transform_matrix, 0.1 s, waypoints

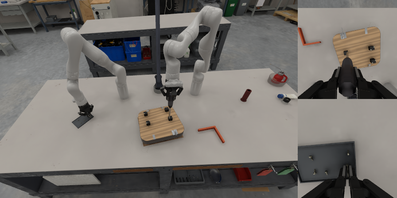R 286 -597 28, 0 0 -100, -70 72 0, 5. L 412 44 307, 2 0 -100, 0 -100 0, 30. Camera 1043 -77 929, -71 -2 -71, 2 100 -5
right matrix: -0.719 -0.695 0.002 0.286 -0.695 0.719 0.001 -0.597 -0.002 -0.001 -1.000 0.028; gripper: 0.005
left matrix: 1.000 0.000 0.022 0.412 0.000 -1.000 0.003 0.044 0.022 -0.003 -1.000 0.307; gripper: 0.030

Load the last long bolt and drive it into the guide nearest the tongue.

right matrix: -0.719 -0.695 0.005 0.285 -0.695 0.719 0.000 -0.597 -0.004 -0.003 -1.000 0.026; gripper: 0.000
left matrix: 1.000 0.001 0.023 0.412 0.001 -1.000 -0.006 0.044 0.023 0.006 -1.000 0.308; gripper: 0.020
